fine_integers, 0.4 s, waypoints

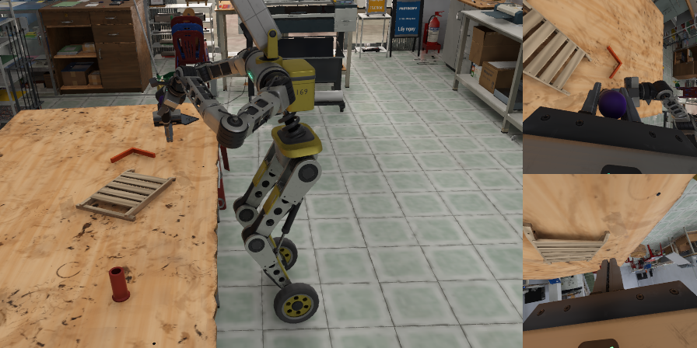R 445 -23 890, 0 79 -62, -100 0 0, 2. L 460 82 1057, 45 -55 -71, -25 -84 49, 32. Base. Camera 433 1784 1664, -17 -87 -47, -98 20 -2
44542,-2315,88979,-16785,16785,8182,182,45990,8204,105725,24724,-1545,7029,3171,0,0,0

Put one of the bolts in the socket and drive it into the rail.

44649,-2110,89312,-16769,16917,8156,281,45964,8216,105816,24711,-1739,7004,34,1,0,-9
